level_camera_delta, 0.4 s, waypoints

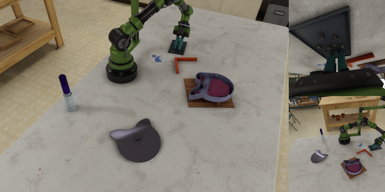R 217 790 1232, -22 82 -53, 92 0 -38, 13. Camera 811, 1 70 71, 100 -1 0

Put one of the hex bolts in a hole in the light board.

R500500500500500500494
